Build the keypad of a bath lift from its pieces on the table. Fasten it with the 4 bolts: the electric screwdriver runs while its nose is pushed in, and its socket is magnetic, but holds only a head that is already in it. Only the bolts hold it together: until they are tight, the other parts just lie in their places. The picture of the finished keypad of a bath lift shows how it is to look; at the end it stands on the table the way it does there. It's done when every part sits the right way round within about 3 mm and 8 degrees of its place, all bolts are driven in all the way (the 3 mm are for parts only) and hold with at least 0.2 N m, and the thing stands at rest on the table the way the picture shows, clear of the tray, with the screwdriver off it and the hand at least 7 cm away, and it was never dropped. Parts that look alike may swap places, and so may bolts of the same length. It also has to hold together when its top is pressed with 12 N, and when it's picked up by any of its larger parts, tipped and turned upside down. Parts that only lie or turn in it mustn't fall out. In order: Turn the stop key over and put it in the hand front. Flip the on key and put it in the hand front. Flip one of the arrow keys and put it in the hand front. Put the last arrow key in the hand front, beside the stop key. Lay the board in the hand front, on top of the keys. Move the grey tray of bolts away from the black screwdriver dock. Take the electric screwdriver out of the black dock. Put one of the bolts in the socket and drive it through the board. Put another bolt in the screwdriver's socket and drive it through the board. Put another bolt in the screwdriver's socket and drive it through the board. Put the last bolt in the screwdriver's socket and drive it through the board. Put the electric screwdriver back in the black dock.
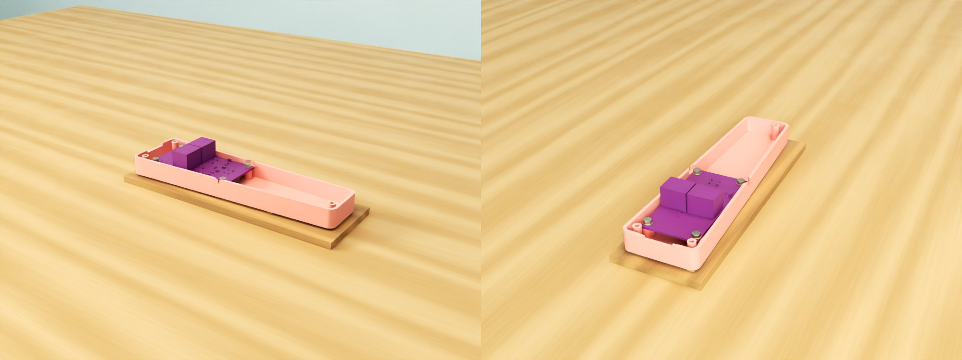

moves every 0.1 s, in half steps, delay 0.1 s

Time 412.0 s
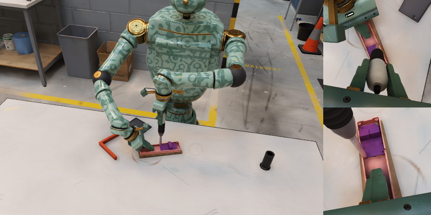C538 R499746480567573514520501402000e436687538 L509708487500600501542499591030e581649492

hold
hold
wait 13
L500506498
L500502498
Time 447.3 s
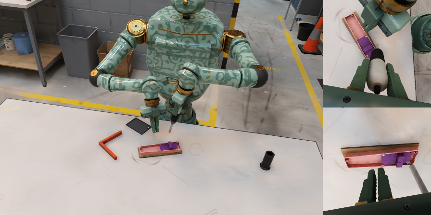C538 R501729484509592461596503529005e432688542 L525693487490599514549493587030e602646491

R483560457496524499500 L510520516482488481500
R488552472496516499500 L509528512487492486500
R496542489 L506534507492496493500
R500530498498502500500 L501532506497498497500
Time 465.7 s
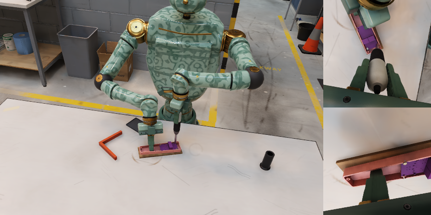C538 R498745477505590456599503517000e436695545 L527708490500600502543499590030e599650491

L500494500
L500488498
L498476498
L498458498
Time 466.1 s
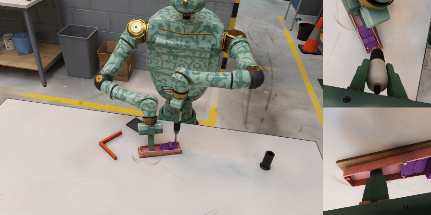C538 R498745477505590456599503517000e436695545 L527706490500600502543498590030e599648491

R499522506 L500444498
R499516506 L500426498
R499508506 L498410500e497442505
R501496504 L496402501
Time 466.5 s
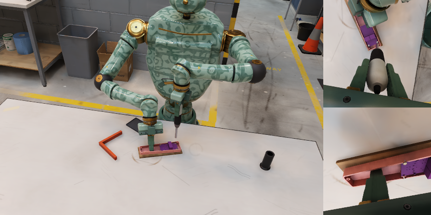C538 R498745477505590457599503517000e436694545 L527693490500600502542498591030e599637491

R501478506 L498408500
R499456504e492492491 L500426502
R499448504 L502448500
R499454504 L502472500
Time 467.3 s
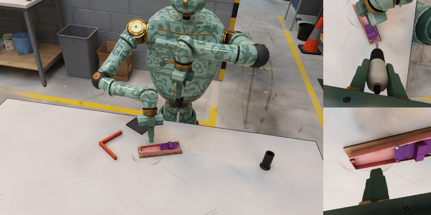C538 R498733479505591458599503517000e434690542 L527673490500600502543498590030e598625493

hold
hold
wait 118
R499498504500498500514
R497494515503492503507
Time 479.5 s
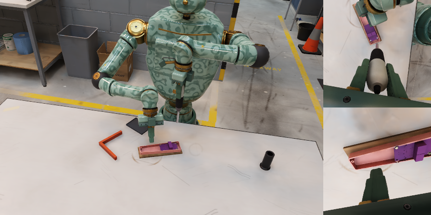C538 R498733479505591458599503517000e433690542 L527674489500600502543498590030e598626493

R496492529508482509500
R494490548513470514503
R489490562516462517507
R487492572518454519500
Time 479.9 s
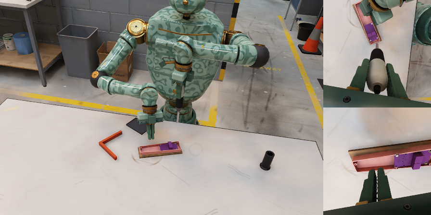C538 R497732486504593465594508533011e430687542 L527674489500600502543498590030e598626493

R486498579520450518500
R487504581522448518500
R485510581524448515500
R485518581523448513500
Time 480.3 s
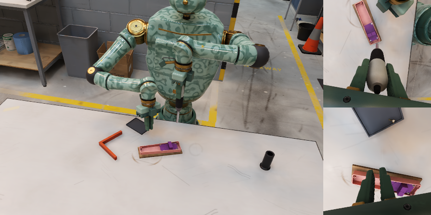C538 R495732503502598479575512565011e425683544 L527674489500600502543498590030e598626493

R486526579523450511500
R488536568520458508500e494516522
R491540551515468505500
R492538530511480502500
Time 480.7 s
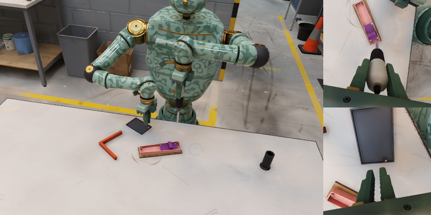C538 R492739518499600494548506587011e424686548 L527674489500600502543498590030e598626493

R497532513504490501500
R499522506
R500512502
hold
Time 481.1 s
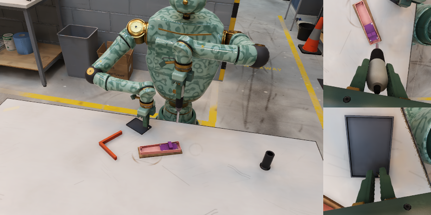C538 R492745521499600497542503591011e424688550 L527674489500600502543498590030e598626493

hold
hold
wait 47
R500500502500500500504
hold
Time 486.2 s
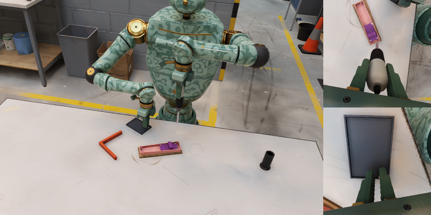C538 R492745521499600497542503591014e424688550 L527674489500600502543498590030e598626493

R500500500502500500497
R500502500
R502506502
R502506502
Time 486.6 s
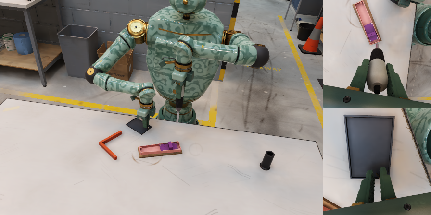C538 R492746521499600498542502591012e424688550 L527674489500600502543498590030e598626493

R500506502
R500506500
R500506502
R500504502
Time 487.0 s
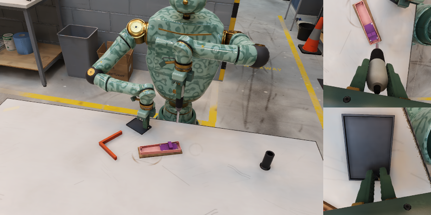C538 R492747521499600498542502591012e425689551 L527674489500600502543498590030e598626493

R500504502
R500504500
R500504500
hold
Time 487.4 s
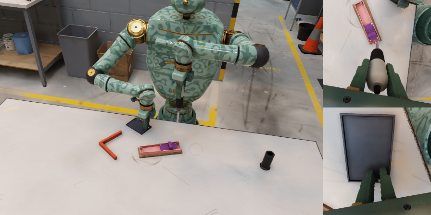C538 R492748521499600498542502591012e425690551 L527674489500600502543498590030e598626493

hold
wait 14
R500500500500500500497
hold
R500500500500500500497
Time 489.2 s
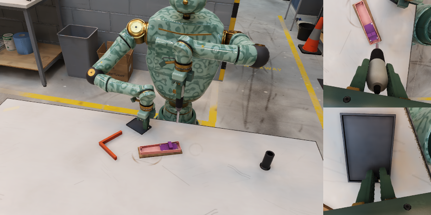C538 R492748521499600498542502591008e425690551 L527674490500600502543498590030e598626493

hold
R502500500
hold
hold
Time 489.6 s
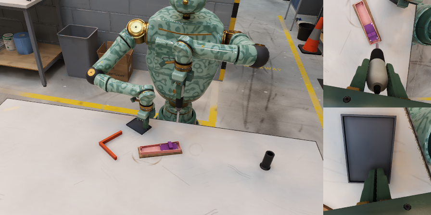C538 R491748521499600498542502591002e425690551 L527674490500600502543498590030e598626493

hold
hold
hold
hold
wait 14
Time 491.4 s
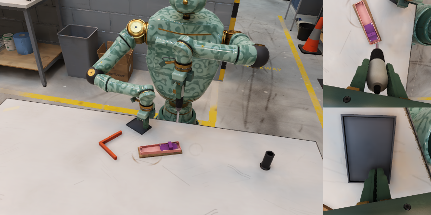C538 R491748521499600498542502591002e425690551 L527674490500600502543498590030e598626493

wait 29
R502496500
R502490500 L502500498503500503500
R504480499498500498500 L503502495508500509500
R509466494495502495500 L506506491514498516500
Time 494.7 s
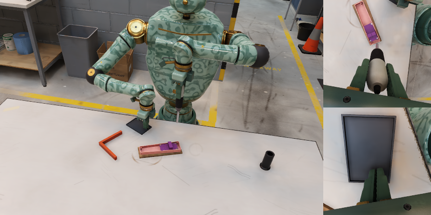C538 R492747521499600498542503591002e424689550 L527674489498600503543498590030e600627493

R513454483491506488500 L505510487516498519500
R522452469483510477500 L504514483519498522500
R529454455477514468500 L504514483520498524500
R540456447473516461500 L504512483520496524500
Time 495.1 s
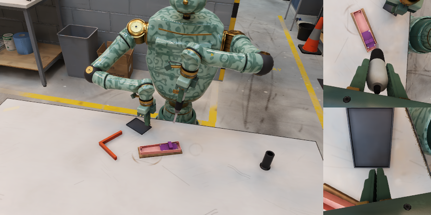C538 R495738516511599488547506588002e422687552 L527677486483597516542492590030e607638492

R543458442470518455500 L504512483522496524500
R545460441470518453500 L503514485519498522500
R541462444472516455500 L499518488516498519500
R533468454478512462500 L497518495511498514500
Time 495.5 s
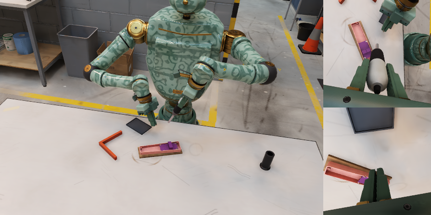C538 R504729503537586466560506580002e420690559 L528680482467590529542486590030e612647492

R524476468484508471500 L496516501508500509500
R515486483490506484500 L495510503
R509494494494502493500 L497506503
R504498499497500497500
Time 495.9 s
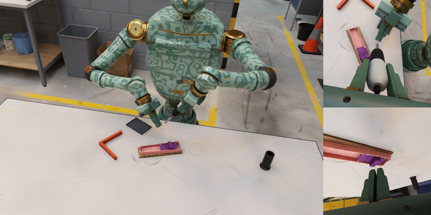C538 R508724497549575455565503576002e420693562 L527683482462586534543484589030e612651493

hold
R500500500
hold
hold
hold
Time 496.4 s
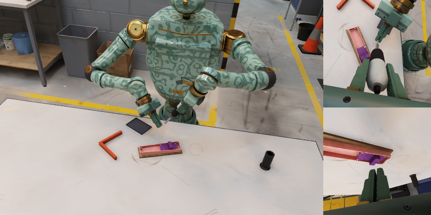C538 R508724497550574455565503576002e420693562 L527684482462586534543484589030e612651493

hold
hold
hold
L500498502500500502500
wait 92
L495504505
L488512511
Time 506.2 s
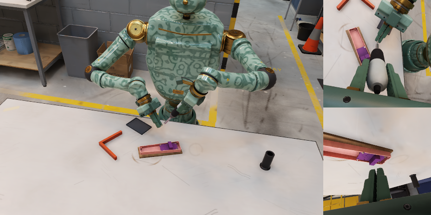C538 R509724497550574455565503576002e420693562 L527684482462586534543484589030e612651493

L486518513
L490518510
L493514508
R500498502 L495510505
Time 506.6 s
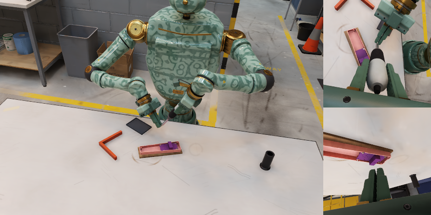C538 R509724497550574455565503576002e420693562 L524688484462586534543484589030e611654493

L497506505
L499502504
L498500502
hold
